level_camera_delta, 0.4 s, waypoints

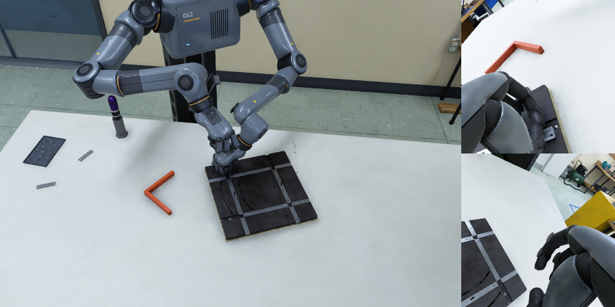R -27 812 789, 0 100 0, 68 0 -73, 12, tips 17 26 108, 26 66 109, 6 44 75, -13 40 66. L -25 1066 932, -2 100 8, 91 -2 41, 0, tips 17 -40 107, 24 -49 108, 6 -44 69, -13 -41 61. Base. Camera 1087, 0 73 69, 100 0 0

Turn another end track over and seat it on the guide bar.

R500500499500500500501t500499500i500500500m500500500r500500500 L501500500t501499500i500502500m500500500r500500501
